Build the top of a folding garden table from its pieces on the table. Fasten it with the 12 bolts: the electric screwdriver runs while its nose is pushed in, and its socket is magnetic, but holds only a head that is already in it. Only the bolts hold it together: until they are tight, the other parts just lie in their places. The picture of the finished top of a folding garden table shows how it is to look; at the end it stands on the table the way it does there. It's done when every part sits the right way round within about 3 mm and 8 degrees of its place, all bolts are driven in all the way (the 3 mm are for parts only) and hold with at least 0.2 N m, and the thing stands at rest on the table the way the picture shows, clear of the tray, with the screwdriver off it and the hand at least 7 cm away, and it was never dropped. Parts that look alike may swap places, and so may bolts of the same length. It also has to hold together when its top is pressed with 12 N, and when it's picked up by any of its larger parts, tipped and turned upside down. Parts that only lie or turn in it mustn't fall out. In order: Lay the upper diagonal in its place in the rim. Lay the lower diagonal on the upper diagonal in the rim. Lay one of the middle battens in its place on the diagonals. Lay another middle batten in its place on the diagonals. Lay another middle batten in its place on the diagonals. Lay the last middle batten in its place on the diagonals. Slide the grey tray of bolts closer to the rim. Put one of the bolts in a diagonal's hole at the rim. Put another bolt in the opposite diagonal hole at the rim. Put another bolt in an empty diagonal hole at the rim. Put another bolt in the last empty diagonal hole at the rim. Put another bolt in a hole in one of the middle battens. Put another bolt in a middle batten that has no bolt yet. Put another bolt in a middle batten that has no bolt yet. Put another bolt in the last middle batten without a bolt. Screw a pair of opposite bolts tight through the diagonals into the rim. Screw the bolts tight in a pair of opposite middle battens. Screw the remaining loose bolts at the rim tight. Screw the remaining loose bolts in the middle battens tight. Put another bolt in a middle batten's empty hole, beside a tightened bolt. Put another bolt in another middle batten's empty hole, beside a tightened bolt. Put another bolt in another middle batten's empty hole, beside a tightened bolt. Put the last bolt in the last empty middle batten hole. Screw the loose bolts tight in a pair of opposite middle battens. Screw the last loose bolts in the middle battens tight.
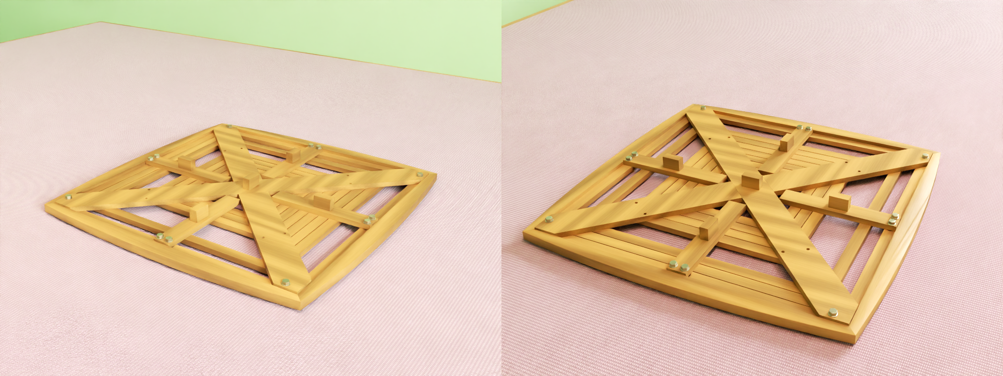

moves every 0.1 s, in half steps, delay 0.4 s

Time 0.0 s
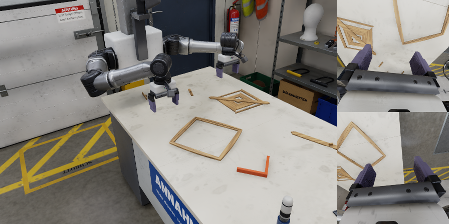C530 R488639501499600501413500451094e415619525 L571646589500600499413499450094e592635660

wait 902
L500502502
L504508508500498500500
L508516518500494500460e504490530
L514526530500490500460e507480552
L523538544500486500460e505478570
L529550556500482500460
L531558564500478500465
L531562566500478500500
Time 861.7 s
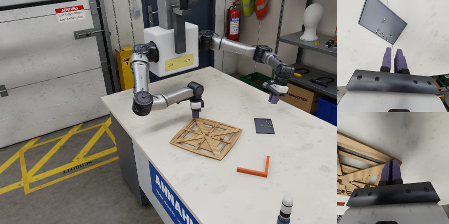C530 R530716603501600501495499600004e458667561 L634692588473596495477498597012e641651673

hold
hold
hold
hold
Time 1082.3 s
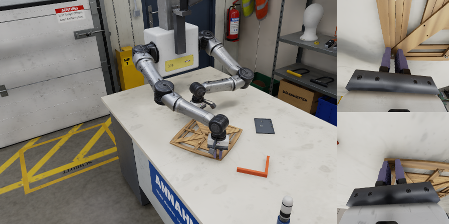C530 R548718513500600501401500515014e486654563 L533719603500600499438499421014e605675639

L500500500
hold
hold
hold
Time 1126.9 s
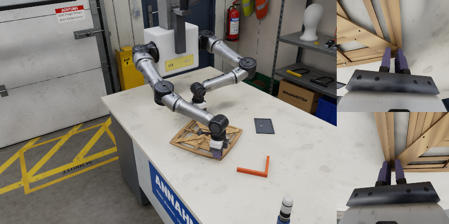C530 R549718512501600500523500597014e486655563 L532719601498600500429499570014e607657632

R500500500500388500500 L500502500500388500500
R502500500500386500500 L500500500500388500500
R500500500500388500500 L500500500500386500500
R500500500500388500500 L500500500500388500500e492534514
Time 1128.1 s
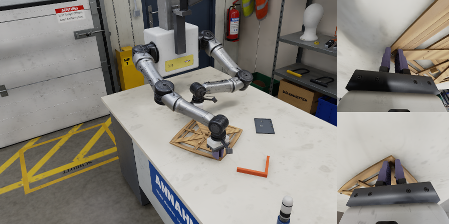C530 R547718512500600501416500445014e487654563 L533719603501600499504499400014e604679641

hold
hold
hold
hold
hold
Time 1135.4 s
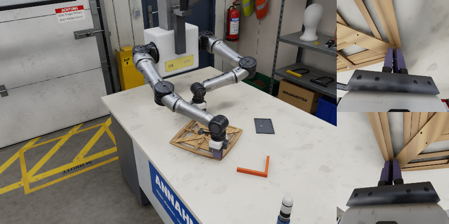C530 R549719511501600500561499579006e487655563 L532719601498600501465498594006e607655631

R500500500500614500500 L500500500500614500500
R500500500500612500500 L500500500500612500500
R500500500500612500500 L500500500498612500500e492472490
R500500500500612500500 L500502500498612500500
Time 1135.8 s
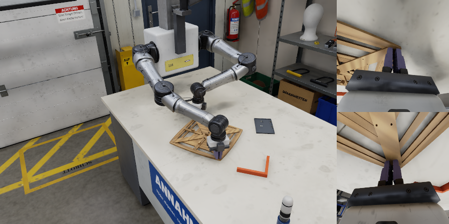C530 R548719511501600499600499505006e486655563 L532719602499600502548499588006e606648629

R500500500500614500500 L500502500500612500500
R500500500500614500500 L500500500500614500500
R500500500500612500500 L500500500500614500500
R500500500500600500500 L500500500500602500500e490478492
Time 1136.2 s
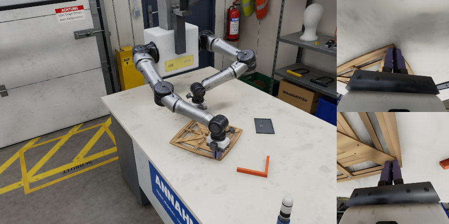C530 R547719511500600499570499428006e486656563 L532719603501600501598499522006e604643627

R500500500500560500500e504506504 L500500500500560500500
R500500500500520500508 L500500500500518500508
hold
R500500500 L500500500
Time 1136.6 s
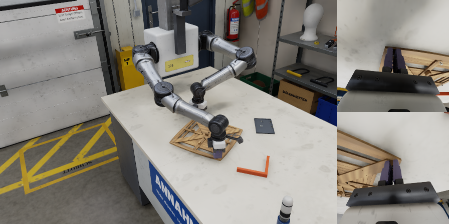C530 R547719511499600500492499400006e486657563 L532719603502600500580499441006e603638625

hold
R500498500500490500500 L500498500500490500500
R500500500500448500500 L500498500500448500500
R500500500500406500500 L500500500500406500500
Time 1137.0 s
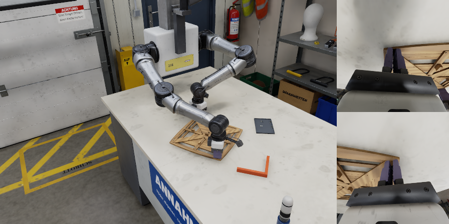C530 R547719512499600500474500403006e487657564 L532719603502600500569499428006e602635625

R500500500500390500500 L500500500500390500500
R500500500500388500500 L500500500500388500500
R500502500500388500500 L500500500500388500500
R500500500500386500500 L500500500500388500500
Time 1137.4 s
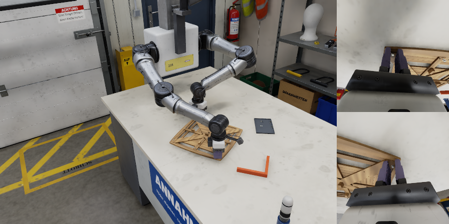C530 R547718511499600499501499400014e486657564 L532719603502600500586499449014e602636625

R500500500500386500500 L500502500500388500500e506520506
R500500500500388500500 L500502500500388500500
R500500500500388500500 L500500500500388500500
R500498500500388500500 L498498500500388500500
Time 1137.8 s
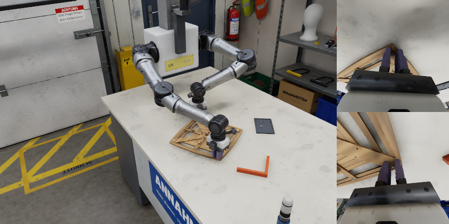C530 R548718511500600499583499444014e486656563 L532719603501600502591499542014e605643627

R500500500500388500500 L500500500500386500500
R500500500500388500500 L500500498500386500500e504524508
R500500500500388500500 L500502500500388500500
R500500500500388500500 L500500500500388500500
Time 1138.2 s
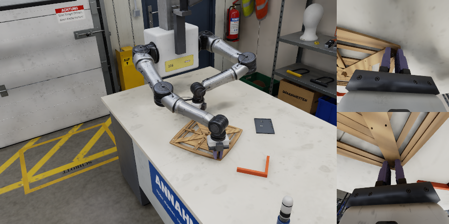C530 R548718511501600499599499516014e486656563 L531719602499600501538499592014e606647628

R500500500500388500500 L500500500500388500500
R500500500500386500500 L500502500500388500500e500528512
R500500500500386500500 L500502500500388500500
R500502500500388500500 L500500500500388500500
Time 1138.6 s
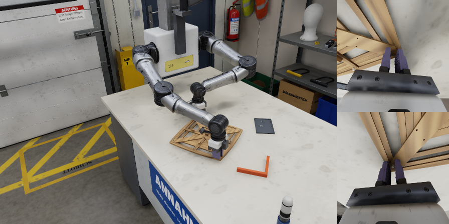C530 R549718512501600500543499590014e486656563 L532719601498600500446499584014e607655631

R500502500500388500500 L500502500500386500500e500534512
R500500500500388500500 L500500500500388500500
R500500500500388500500 L500500500500388500500
R500498500500388500500 L500500500500388500500
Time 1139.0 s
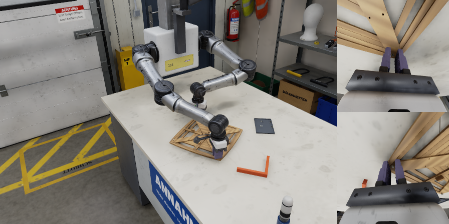C530 R548718512501600501470500595014e486655563 L533719601499600499403499524014e607660633

R500500500500388500500 L500500502500388500500e494532514
R500500500500386500500 L500500500500388500500
R502500500500388500500 L500500500500388500500
R500500500500398500500 L500500500500398500500
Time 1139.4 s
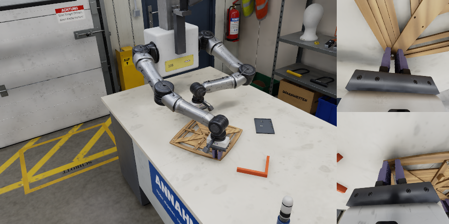C530 R548718513500600501408500540014e486655563 L533719602500600499418499442014e607668636

R500500500500440500500 L500500500500440500500
R500500500500482500500
hold
L500500500498500500500
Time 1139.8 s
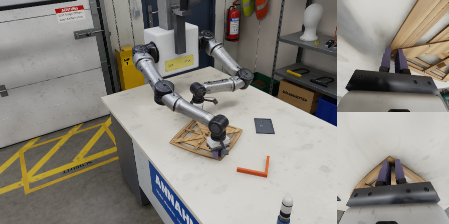C530 R547718512500600501410500457014e487654563 L533719603501600499490499401014e605676640

hold
hold
hold
hold
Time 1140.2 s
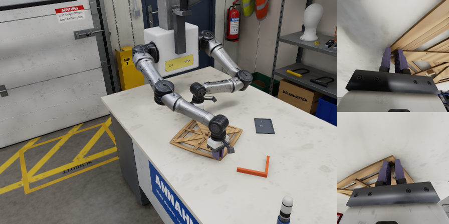C530 R547718512500600501418500442014e487654563 L533719603501600499507499400014e604679641

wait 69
L500500500502500498500
R500498500500498500492 L500500500502500498492
L500500500500500500500
L500500500e504494498
R500500500
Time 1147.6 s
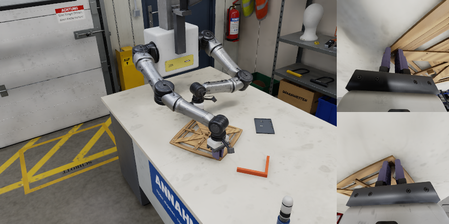C530 R547718512499600501418500443014e487654563 L533719603501600499507499400014e604680641

hold
hold
hold
hold
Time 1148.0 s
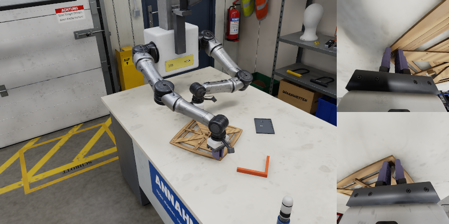C530 R547718512499600501419500442014e487654563 L533719603502600499507499400014e604679641

L500500500500500500497
hold
R500500500500522500500 L500500500500522500500
R500502500500566500500 L500502500500566500500
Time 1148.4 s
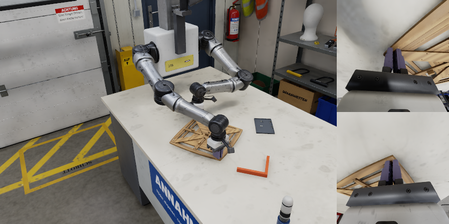C530 R547718512499600501419500442005e486654563 L533719603502600499507499400006e604679641

R500502500500600500500 L500502500500600500500
R500502500500612500500 L500502500500612500507e510458482
R500502500500612500500 L500502500500612500500
R500502500500612500500 L500502500500612500500
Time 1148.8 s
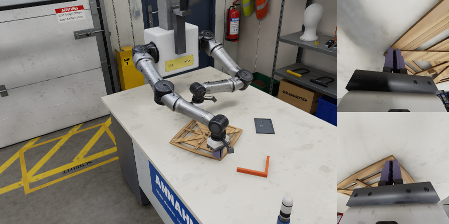C530 R547718512500600501415500447005e487654563 L533719603502600499500499400005e604678641

R500502500500612500500 L500502500500612500500
R500502500500614500500 L500502500500614500500e502460484
R500502500500614500500 L500502500500612498500
R500502500500612500500 L500502500500612498500
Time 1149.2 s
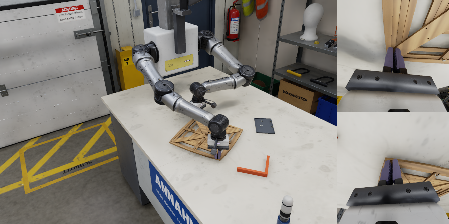C530 R548718513500600501403500525005e487654563 L534719602500600498428499431005e606670637

R500502500500612500500 L500502500500612500500
R500502500500612500500 L500502500500612500500
R500502500498612500500 L500502500500612500500e498466486
R500502500498612500500 L500502500500612500500
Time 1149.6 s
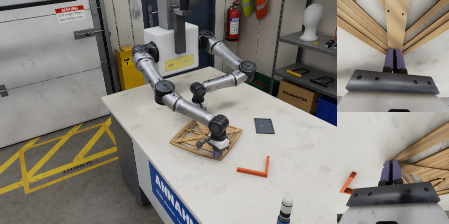C530 R548718512501600501456499590005e487654563 L533719601499600499400499509005e607662634

R500502500500614498500 L500502500500614500500
R500502500500614498500 L502502500500614500500
R500502500500612500500 L502502500498612500500
R500502500500612500500 L502502500498612500500e492470488
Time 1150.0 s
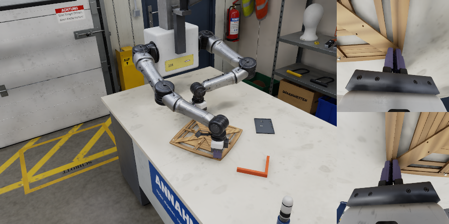C530 R549718512501600500538499592005e487655563 L532719601498600500442499581005e607655631

R500502500500612500500 L502502500500612498500
R500502500500612500500 L502502498500612498500
R500502500500614502500 L502502498498612500500
R500502498500612500500 L500502500498612500500
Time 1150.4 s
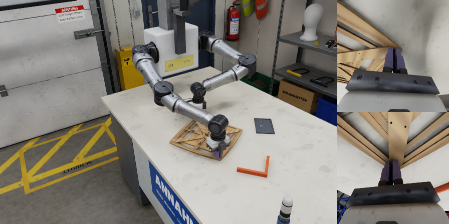C530 R548718511501600499595499531005e486656563 L531719602498600501524499597005e606649629

R500502498500612500500 L500502500500612500500e490474490
R500502500500612500500 L500502498500614500500
R500502500500612500500 L500502498500612500500
R500502500500612500500 L500502500498612500500
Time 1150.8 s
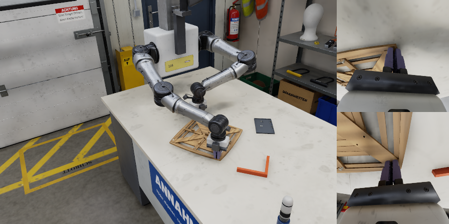C530 R548718511500600499585500448005e486656563 L531719603500600502589499545005e605643627

R500502500500592500500 L500502498498592500500e492482494
R500502500500546500500 L500502498500546500500
R500502500500512500509 L500502500500512500515
R500500500 L500500500500500500509
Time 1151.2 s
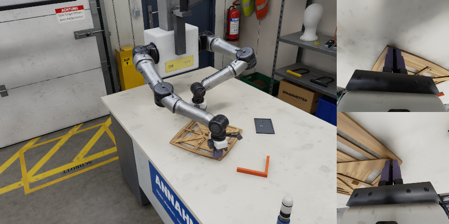C530 R547718511499600500517500401005e486657563 L532719603501600502593499462005e603638625

hold
hold
R500500500500476500500 L500500500498478500500
R500500500500432500500 L498500500500434500500
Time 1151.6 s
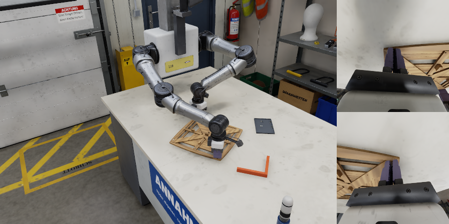C530 R547718512499600500474500403005e486657563 L533719604502600501569499427005e602636625

R500498500500400500500 L498500500500400500500
R500500500500388500500 L500500500500388500500
R500500500500388500500 L500500500500388500500
R500500500500388500500 L500500500500386500500e506518506
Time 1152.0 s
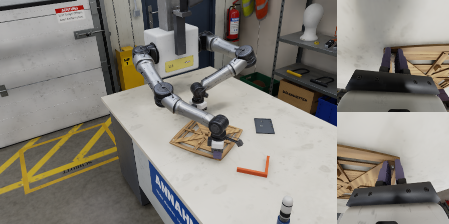C530 R547718511499600500488500401014e486657563 L532719604502600501578499438014e602637625

R500500500500388500500 L500500500500388500500
R500500500500388500500 L500500500500388500500
R500500500500388500500 L500502500500388500500
R500500500500386500500 L500500500500388500500
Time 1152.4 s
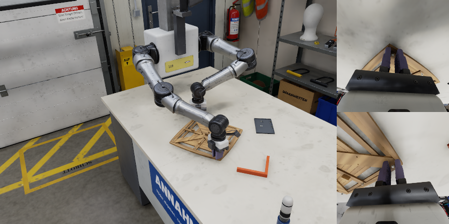C530 R547718511499600499558500418014e486657563 L532719603501600502600499506014e604641626

R500502500500386500500 L500500500500386500500e504520508
R500500500500388500500 L500500500500386500500
R500500500500388500500 L500500498500388500500
R500502500500388500500 L500502500502388500500
